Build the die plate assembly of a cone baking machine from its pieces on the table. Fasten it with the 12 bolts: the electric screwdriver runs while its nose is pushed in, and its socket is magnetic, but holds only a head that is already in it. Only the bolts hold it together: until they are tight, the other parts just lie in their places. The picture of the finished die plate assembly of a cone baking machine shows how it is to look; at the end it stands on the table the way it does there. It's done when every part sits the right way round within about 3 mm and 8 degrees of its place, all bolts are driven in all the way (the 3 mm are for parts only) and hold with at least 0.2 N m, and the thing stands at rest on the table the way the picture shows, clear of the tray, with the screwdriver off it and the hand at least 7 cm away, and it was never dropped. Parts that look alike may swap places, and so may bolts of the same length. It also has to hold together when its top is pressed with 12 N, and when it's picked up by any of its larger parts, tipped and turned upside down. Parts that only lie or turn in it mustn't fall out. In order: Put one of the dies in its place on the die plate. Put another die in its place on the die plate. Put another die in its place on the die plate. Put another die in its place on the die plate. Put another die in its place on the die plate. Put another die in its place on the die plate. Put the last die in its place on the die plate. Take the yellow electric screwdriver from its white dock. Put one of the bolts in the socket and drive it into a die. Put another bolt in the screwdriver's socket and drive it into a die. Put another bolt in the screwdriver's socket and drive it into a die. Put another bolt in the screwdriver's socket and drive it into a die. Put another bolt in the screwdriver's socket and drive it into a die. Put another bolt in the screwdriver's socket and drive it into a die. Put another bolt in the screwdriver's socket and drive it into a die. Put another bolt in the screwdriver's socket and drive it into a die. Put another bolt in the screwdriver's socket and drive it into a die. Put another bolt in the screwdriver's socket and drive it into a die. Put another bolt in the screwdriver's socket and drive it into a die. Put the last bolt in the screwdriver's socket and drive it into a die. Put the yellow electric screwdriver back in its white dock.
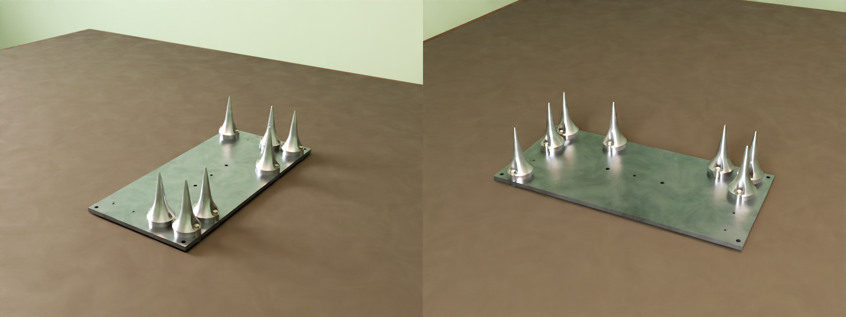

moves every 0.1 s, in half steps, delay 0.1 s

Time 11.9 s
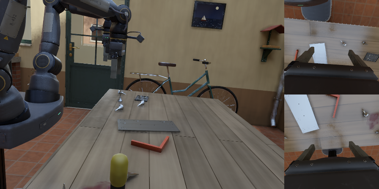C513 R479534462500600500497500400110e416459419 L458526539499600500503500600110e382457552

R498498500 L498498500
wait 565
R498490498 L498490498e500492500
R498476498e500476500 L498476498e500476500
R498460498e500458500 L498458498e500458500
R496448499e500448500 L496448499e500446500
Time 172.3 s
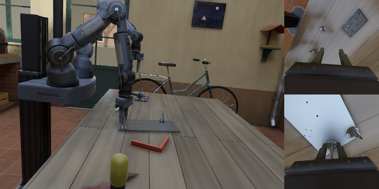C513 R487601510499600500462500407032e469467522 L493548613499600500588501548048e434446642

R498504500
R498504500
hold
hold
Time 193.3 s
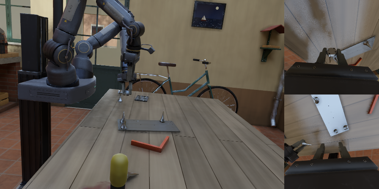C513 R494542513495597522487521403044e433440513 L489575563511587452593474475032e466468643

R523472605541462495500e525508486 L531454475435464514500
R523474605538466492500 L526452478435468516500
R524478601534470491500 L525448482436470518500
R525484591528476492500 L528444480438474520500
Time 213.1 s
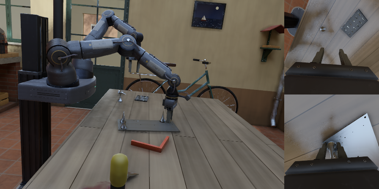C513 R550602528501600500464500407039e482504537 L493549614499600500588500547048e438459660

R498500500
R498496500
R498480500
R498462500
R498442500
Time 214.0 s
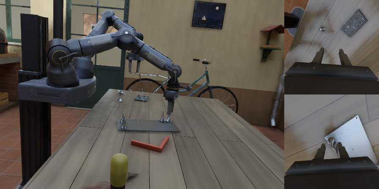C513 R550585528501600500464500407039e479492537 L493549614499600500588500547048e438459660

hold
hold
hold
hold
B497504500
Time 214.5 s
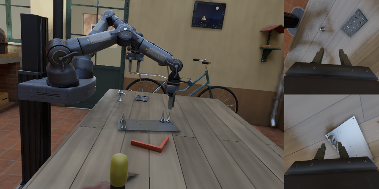C513 R550582528501600500464500407039e478491537 L493549614499600500588500547048e438459660

B489513500
B478525500
L493498505500500500500 B469535500
R495494505 B464541500
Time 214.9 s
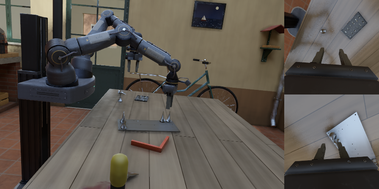C513 R545582535501600500464501407039e470491547 L488549620499600501588500547048e430459669

B465540500
B468536500
B477527500
B487515500
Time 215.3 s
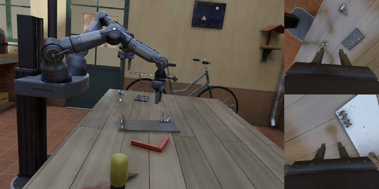C513 R531582552501600500464500407039e459491562 L474549638499600500588501547048e418459685

hold
hold
hold
hold
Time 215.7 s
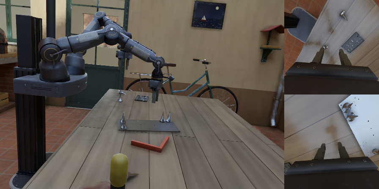C513 R530582553501600500464500407039e458492563 L473549639499600501588501547048e418459686

hold
hold
hold
hold
hold
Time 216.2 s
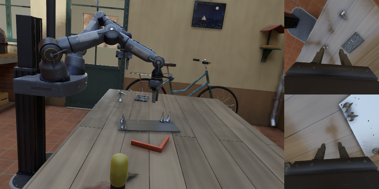C513 R529582554501600500464500407039e458491563 L472549640499600501588501547048e417459686

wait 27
L497506506500498500503
L495520519500492500500
L490538535500482500500
L488552549500472500500
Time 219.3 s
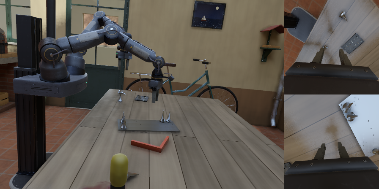C513 R529582554501600500464500407039e458491563 L472552642499600501586501551049e417460687

L486562561500462500495
L485564566500452498500
L485564566500446498500e494518521
L487564567502444500500
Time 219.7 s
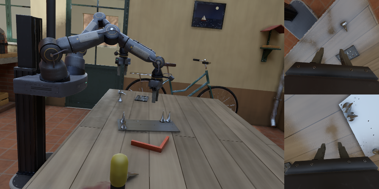C513 R529582554501600500464500407039e458491563 L469565655499600500568500574046e415462691

L487566565500444500500
L488566563500448498500
L488568563500454498500
L490564559502462500500
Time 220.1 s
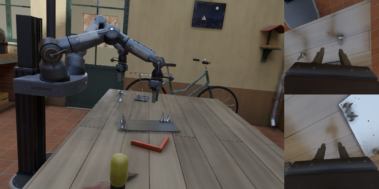C513 R529582554501600500464500407039e458491563 L467579669499600500535500594046e416468695

L493556545502472500500e510538524
L493544527500484500500
L494526511
L497510504
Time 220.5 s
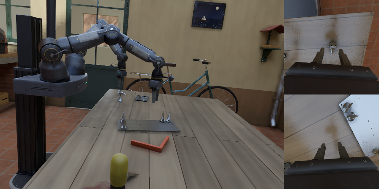C513 R529582554501600500464500407039e458491563 L466590677499600500518501598046e417474699

hold
hold
hold
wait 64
L498506500
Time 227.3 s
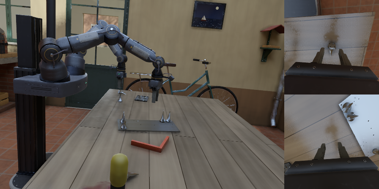C513 R529582554501600500464500407039e458491563 L466591678499600500518500598046e418474699

L498524500502500498500
L498540500
L496544497
L496538499
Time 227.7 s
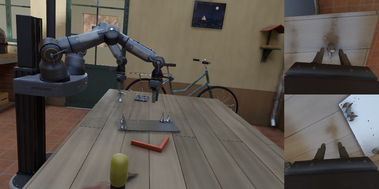C513 R530582554501600500464500407039e458491563 L466598678499600501518499598046e421479700

L496526499
L498514498
L500508498
L500506498
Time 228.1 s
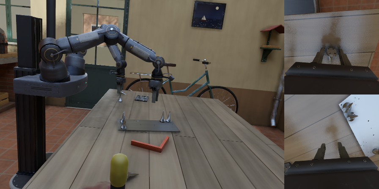C513 R529582554501600500464500407039e458491563 L465603678500600501518499598046e423482701

hold
hold
L498498498500500500460
L498498498500500500460
L498498500500500500460
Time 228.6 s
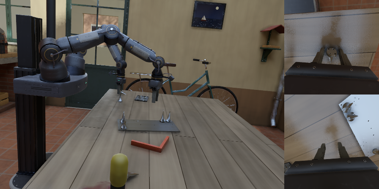C513 R529582554501600500464500407039e458491563 L466603678499600501518499598043e424482701

L498498500500500500464
hold
L498488500
L498476500
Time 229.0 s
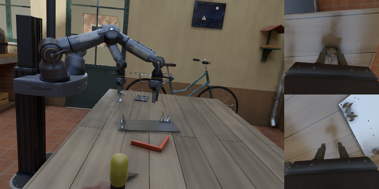C513 R529582554501600500464500407039e458491563 L466603678499600500518500598032e423482701

L498458498e480476497
L499444496
L498438498
L498440498
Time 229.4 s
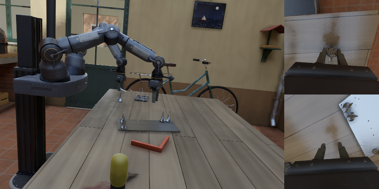C513 R529582554501600500464500407039e458491563 L466594678499600501518499598032e419475699

L498462500
L500482498
hold
hold
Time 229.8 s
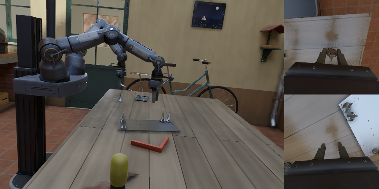C513 R529582554501600500464500407039e458491563 L466588678499600500518500598032e416472698

hold
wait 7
R488488502502498500505 L500496488498502498500
R472470508506494501500 L502490466494506497500
R453450515512486502500 L506482438487512496500
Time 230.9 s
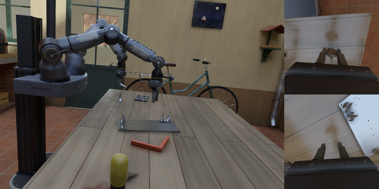C513 R528580554501600501465501406039e456488563 L466588676500600500519500598032e416471698

R434438520518478503500 L510474414479520494500e499508506
R423428526524468504500 L512468401473526490500
R418420531530462503500 L512464392466532486500
R418418531534460502500 L514462393462536482500e487536530
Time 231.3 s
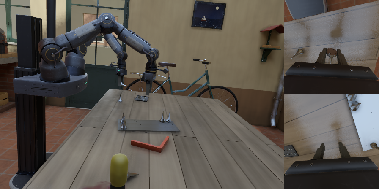C513 R515567559497599515482514403044e446469559 L469582658504599483534514593032e415473699

R418420533536460500500 L514464391459540477500
R419420535537460496500e448432445 L514464389458540473500
R420414533537460494500 L513464387455540466500
R422416530534466493500 L512462389456538462500
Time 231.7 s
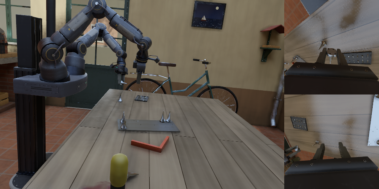C513 R498551567492592538510539408044e435453547 L472575636511588454562530572032e413485707

R426424528527474494500 L512460390456536460500e506614537
R435448526519482495500 L514460389458534459500
R453482517511490498500 L514460391460528457500
R472504508 L516460393464524458500
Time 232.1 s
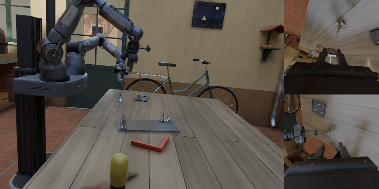C513 R484538573488585552527553420044e424445539 L475567613518565426586527544032e417508713

R490506500502498500500 L515462395466520458500e540616490
Re503504507 L514464401470516463500
L512462403475512467500
L514462415482508475500
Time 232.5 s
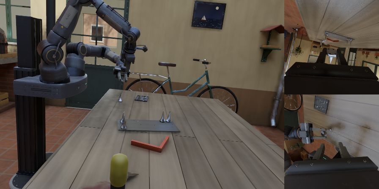C513 R482538573488584553528554421044e424445540 L479560592521540411596509527032e426527709

R496502497 L509478435488506484500
L505486460493502491500
L501494482
hold
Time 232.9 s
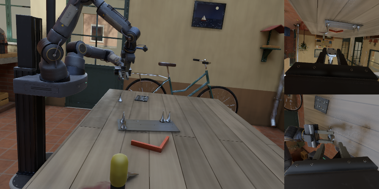C513 R482539573487584553528554421044e424446540 L481555580522531407597500523032e434529704

hold
hold
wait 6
R497510506
R495526515
